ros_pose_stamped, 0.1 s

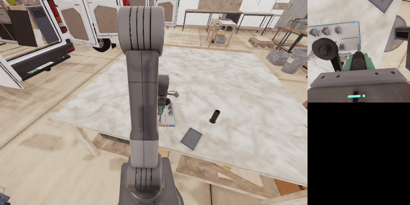R 441 -129 162, -1 0 -100, -98 18 1, 32. Base. Camera -87 -11 735, 73 -10 -68, -13 -99 0
pose: {position: {x: 0.4411, y: -0.1288, z: 0.1625}, orientation: {x: 0.641, y: -0.768, z: -0.003, w: 0.001}}
gripper: {position: 0.0323}
base: {forward: 0.0000, left: 0.0000, turn_left: 0.000}

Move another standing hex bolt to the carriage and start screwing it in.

pose: {position: {x: 0.4415, y: -0.1291, z: 0.1601}, orientation: {x: 0.641, y: -0.768, z: -0.003, w: -0.004}}
gripper: {position: 0.0000}
base: {forward: 0.0001, left: 0.0002, turn_left: 0.000}
